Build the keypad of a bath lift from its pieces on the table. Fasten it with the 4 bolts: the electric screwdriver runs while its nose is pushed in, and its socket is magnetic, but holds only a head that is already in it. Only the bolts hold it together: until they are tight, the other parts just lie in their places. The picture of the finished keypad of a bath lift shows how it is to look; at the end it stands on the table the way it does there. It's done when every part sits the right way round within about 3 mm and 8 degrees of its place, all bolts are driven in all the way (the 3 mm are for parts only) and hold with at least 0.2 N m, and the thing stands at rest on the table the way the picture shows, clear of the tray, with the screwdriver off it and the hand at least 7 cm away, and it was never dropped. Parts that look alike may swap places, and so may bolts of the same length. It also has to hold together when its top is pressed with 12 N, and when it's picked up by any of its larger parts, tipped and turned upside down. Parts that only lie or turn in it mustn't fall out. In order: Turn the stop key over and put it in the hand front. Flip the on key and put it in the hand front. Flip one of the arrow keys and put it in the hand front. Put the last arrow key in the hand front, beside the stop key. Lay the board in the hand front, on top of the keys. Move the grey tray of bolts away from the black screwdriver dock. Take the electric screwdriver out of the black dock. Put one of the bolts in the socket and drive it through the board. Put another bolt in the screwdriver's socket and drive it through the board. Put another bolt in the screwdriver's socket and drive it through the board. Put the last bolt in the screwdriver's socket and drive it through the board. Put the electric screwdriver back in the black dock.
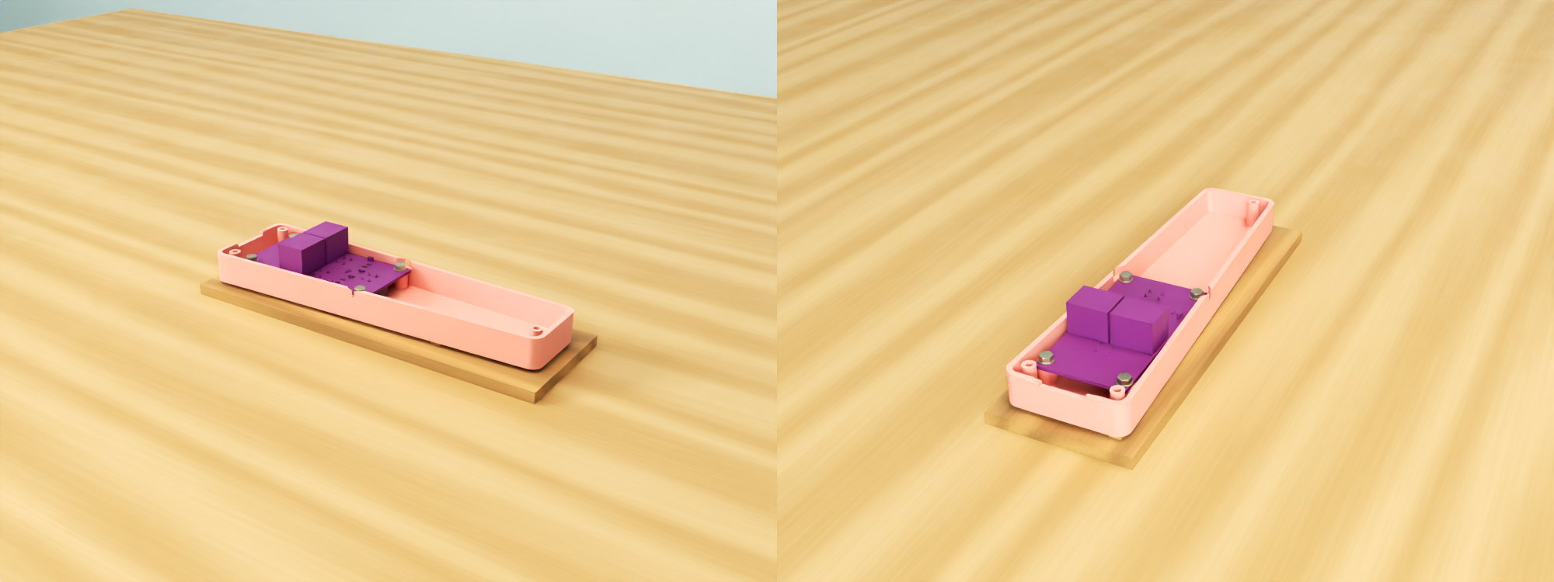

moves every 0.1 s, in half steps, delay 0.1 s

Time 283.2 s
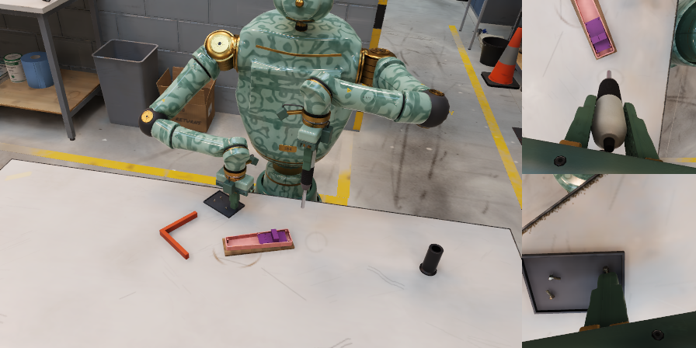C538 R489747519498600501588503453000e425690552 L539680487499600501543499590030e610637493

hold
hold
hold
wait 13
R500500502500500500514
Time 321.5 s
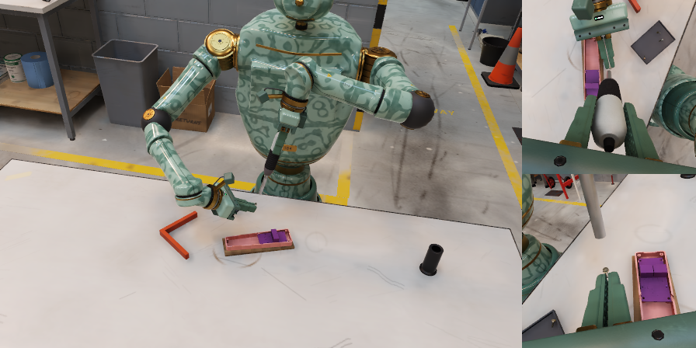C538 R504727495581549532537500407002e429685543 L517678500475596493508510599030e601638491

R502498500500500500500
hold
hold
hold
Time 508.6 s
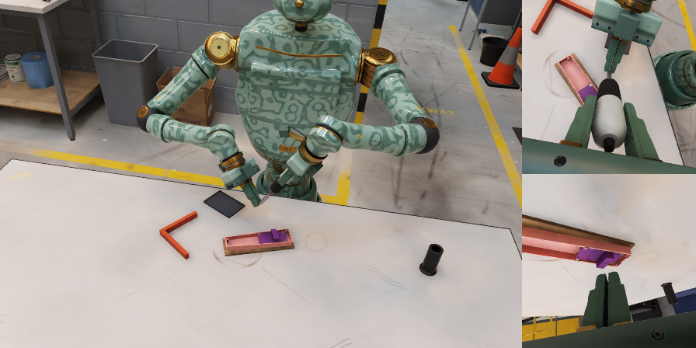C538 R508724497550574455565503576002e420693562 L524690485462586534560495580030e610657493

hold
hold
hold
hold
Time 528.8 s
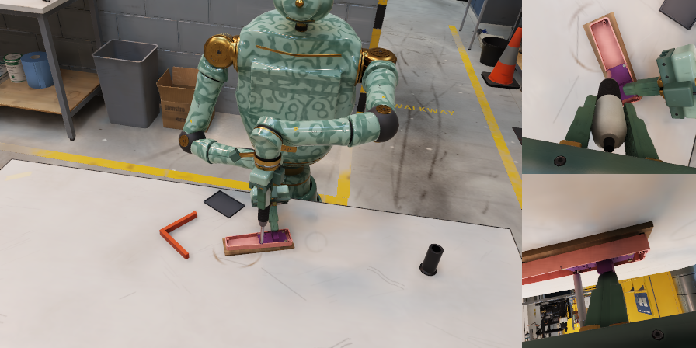C538 R521737483512554417599502516000e452717568 L511706478500600502542499591030e582649492

L500506500
R497522503 L500508500
L500510498
L500512498
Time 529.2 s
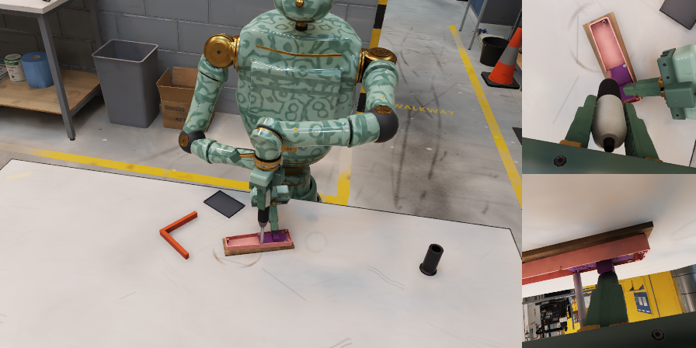C538 R521737483512554416599501516000e451716568 L511707478500600501543499591030e581650492

hold
L500510500
hold
L502510498
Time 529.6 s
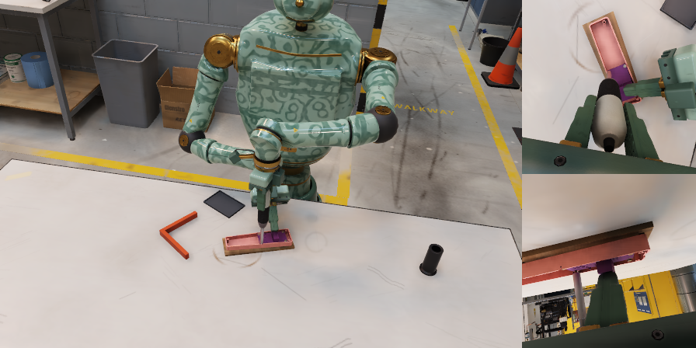C538 R521737483512553416599501516000e451716568 L511707478500600501543499590030e581650492

hold
hold
hold
L500510500
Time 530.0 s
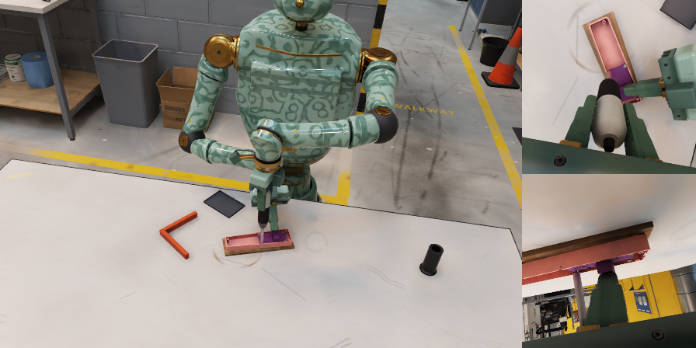C538 R521737483513553416599501516000e451716568 L511708478500600502543499590030e581650492

hold
hold
hold
hold
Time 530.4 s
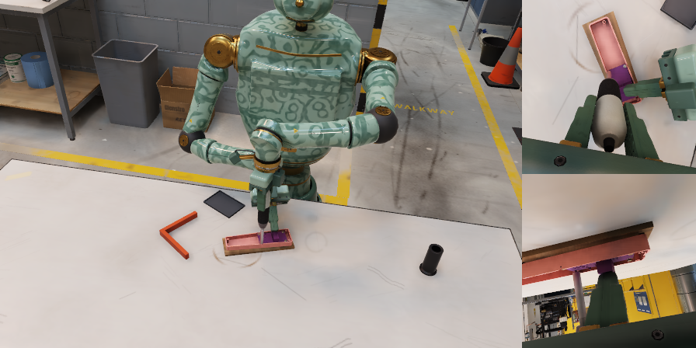C538 R521737483513553416599501516000e451716568 L511708478500600501543499591030e581650492

L502510498
hold
L502510500
hold
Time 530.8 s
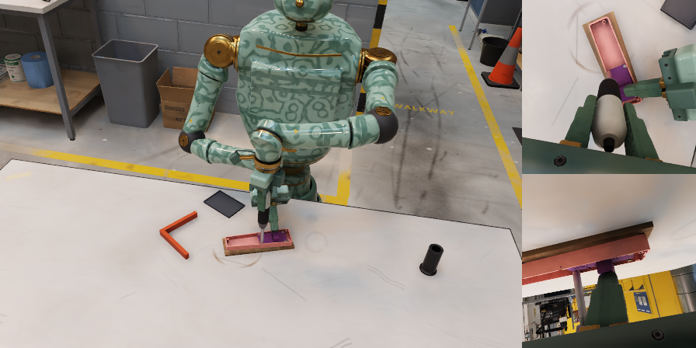C538 R521737483513553416599501516000e451716568 L511708478499600501543499590030e582651492

hold
L500510500
hold
hold
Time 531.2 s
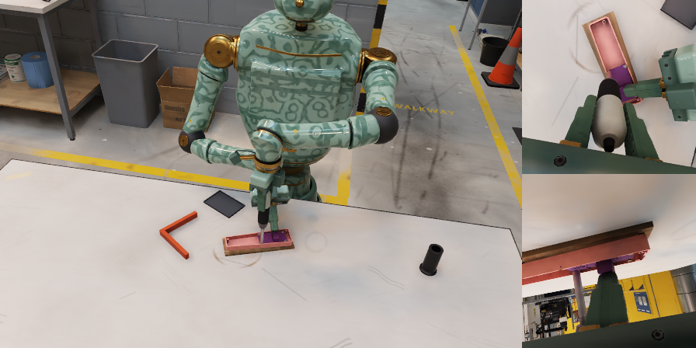C538 R521737483513553416599501516000e451716568 L511708478499600501542499591030e582651492

L500510498
hold
hold
hold
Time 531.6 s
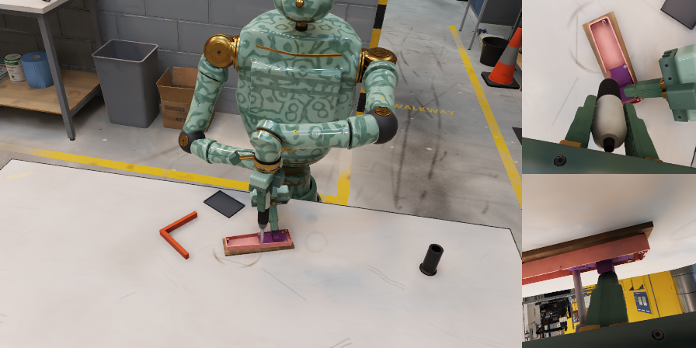C538 R521737483513553416599501516000e451716568 L511708478500600501543499590030e581651492

hold
hold
hold
hold
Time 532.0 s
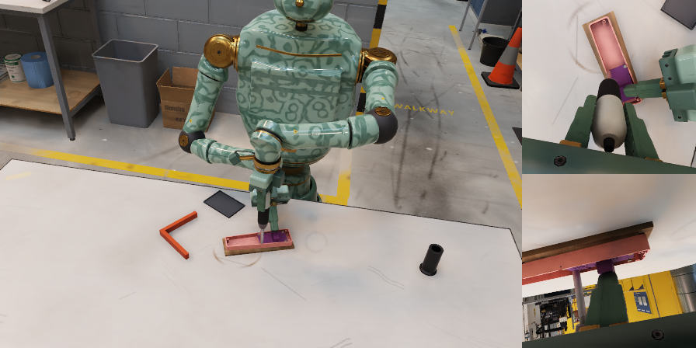C538 R521737483513553416599501516000e451716568 L511708478500600501543499591030e581651492

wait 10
L502508500
L502506500
L502502500
L500498498
L500494498
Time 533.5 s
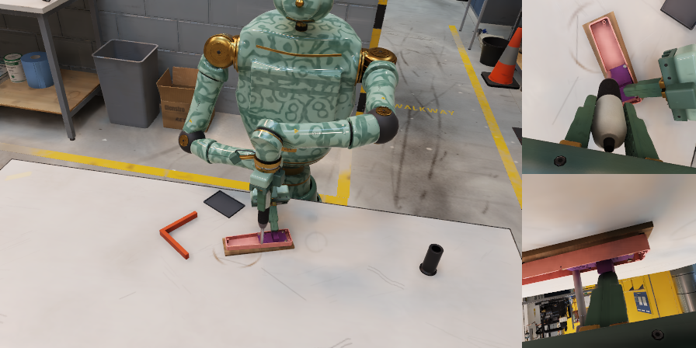C538 R521737483513554416599501516000e451716568 L511707478499600501542499591030e582650492

L500488498
L500476498
R498522502 L500458500
L500444500
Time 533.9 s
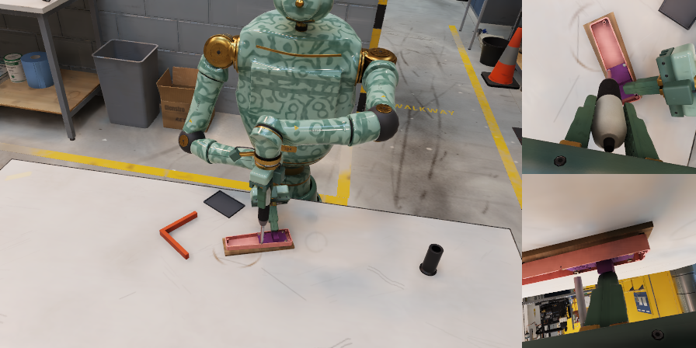C538 R521737483512554416599501516000e451717568 L511703478500600502542499591030e581647492

R498516502 L500426498
R498508502 L500412498
R499496504 L500404500
R499478506 L500408500
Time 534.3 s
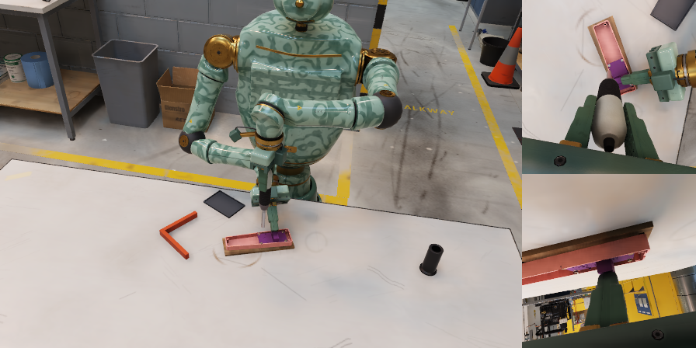C538 R520737484512555418599502516000e452717568 L511686477500600502542498591030e581635493

R498460511 L500424500
R499454513 L500446500
R499460513 L500470500
R498470509e508504507 L498486500
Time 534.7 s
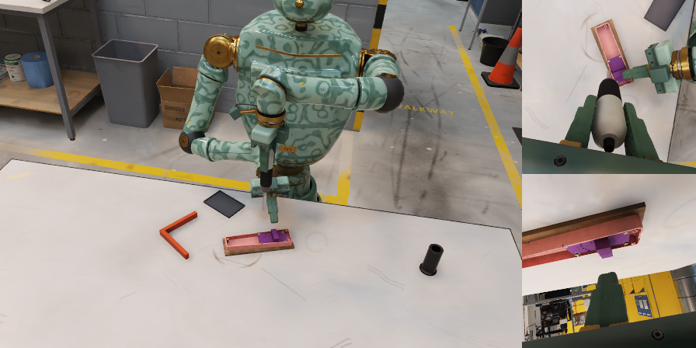C538 R520728486512556418599502516000e452717568 L511673477500600502542498591030e580628494

hold
R500496502 L500498500
hold
hold
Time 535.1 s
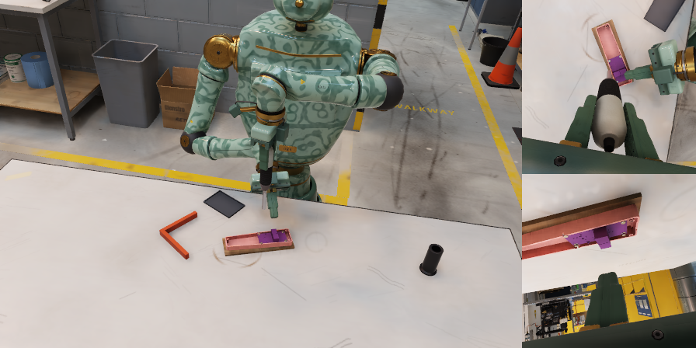C538 R520726486512556418599502516000e453717569 L511673477500600502542498591030e580627494

hold
hold
hold
hold
L500498502
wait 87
R498498500 L502498502
R486498501 L514498499
R471496500 L530500498
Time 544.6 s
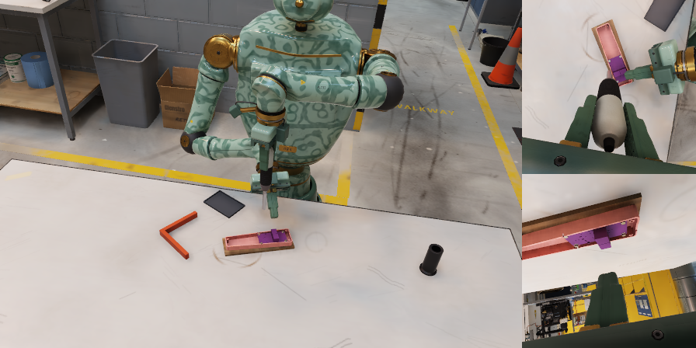C538 R519727486512556418599502516000e452717569 L511673477500600502542498591030e581627494

R448494497 L554502493
R425492492 L576504490
R410492491 L591502487
R404494492 L599500487500500498500
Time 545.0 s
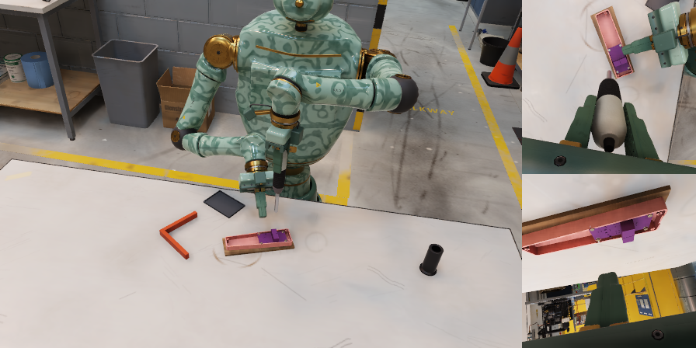C538 R506725485512556418599502516000e438711571 L524674475499600502542499591030e596629493

R398494491 L604500488
R396492494 L606502488e594516510
R396490494 L606504488
R398490493 L604506488
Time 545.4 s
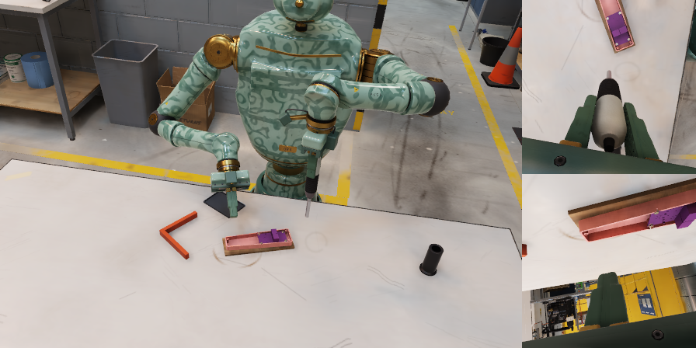C538 R485724484512556418599502516000e420699577 L546675472500600501542499591030e616632495

R402490492 L604506488
R413492496 L602504488
R434494496 L604502488
R456498497 L608502487
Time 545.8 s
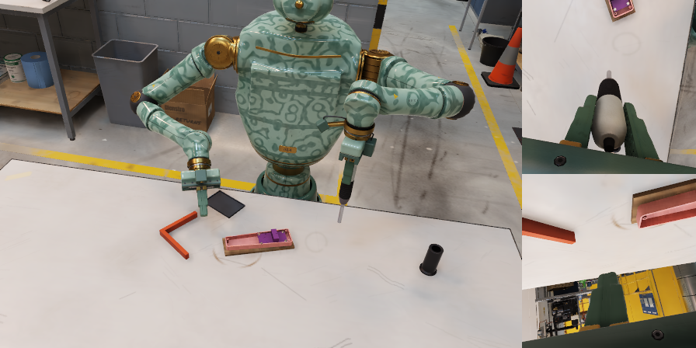C538 R465722482512556418599502516000e409685582 L567677469500600501542499591030e633635501

R480500500 L608502489
L608502487
L608504487
L608506487
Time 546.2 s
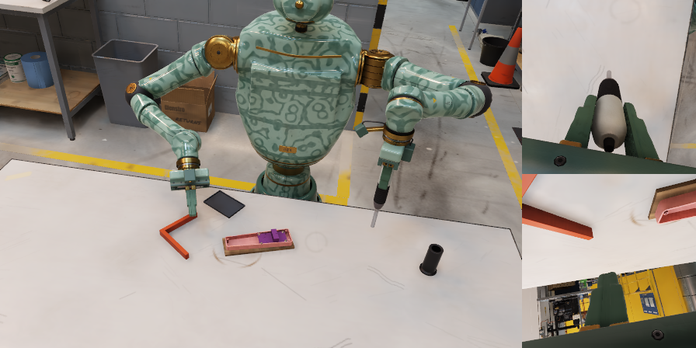C538 R461722482512556418599502516000e408683583 L590678467500600502542499591030e647638511

L605504486
L601502486
L601502486
L597504487
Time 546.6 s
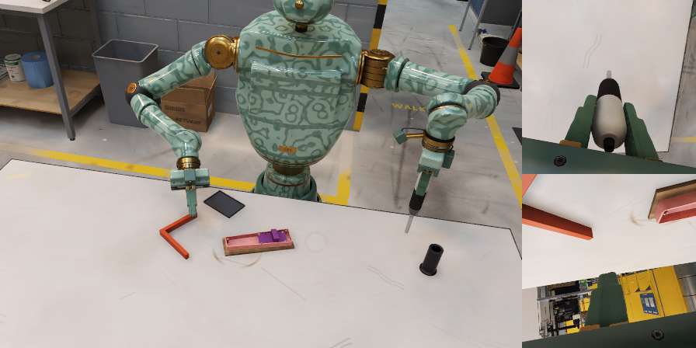C538 R462722482512556418599502516000e408684583 L612680464500600502543498590030e656641520

L584512490
L566518494
L540524496
L518526498
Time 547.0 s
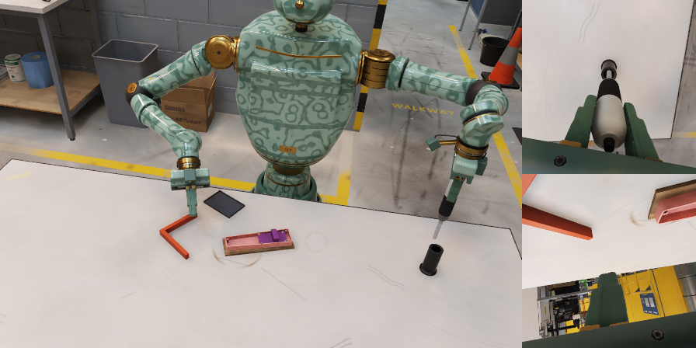C538 R462722482512556418599502516000e408684583 L629683462500600502542498591030e660644525

L504520499
L500508500
L500500502
hold
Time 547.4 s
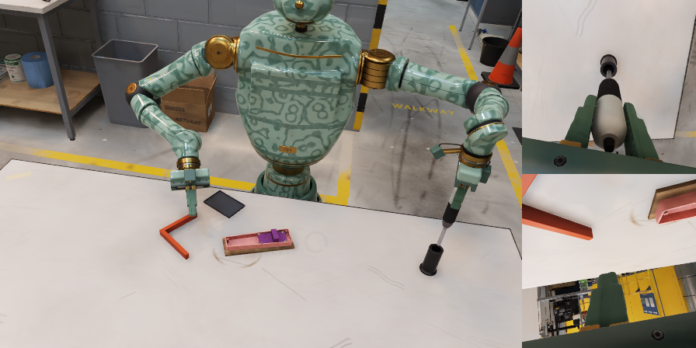C538 R462722482512556418599502516000e408684583 L630687461500600502542498591030e660645525

hold
hold
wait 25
L498500502
L498504502
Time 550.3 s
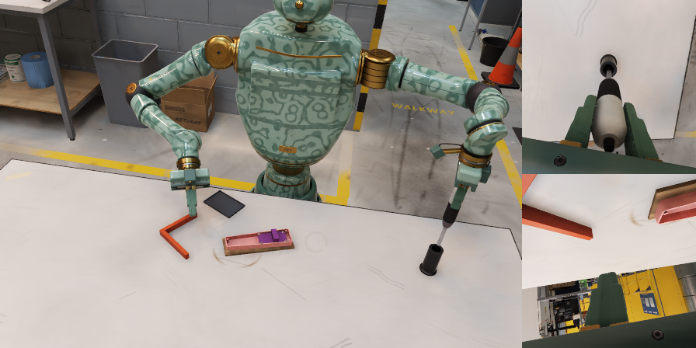C538 R462722482512556418599502516000e408684583 L630687461500600502542498591030e660645525

L498512500
L498518500
L500528500
L502534500
